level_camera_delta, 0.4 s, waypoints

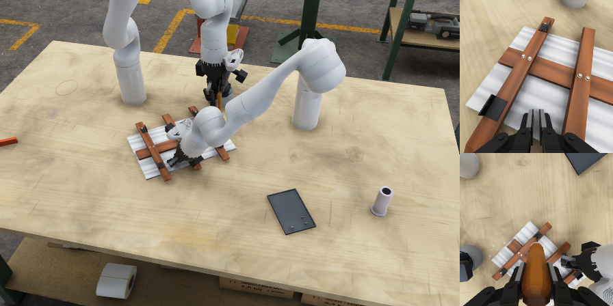R -40 793 1018, 1 100 0, -32 0 -95, 30. L -167 981 942, -41 82 41, 67 -4 74, 8. Camera 1014, 0 71 70, 100 0 0

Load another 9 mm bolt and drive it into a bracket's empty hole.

R499504501500500500470 L502504499500499499501
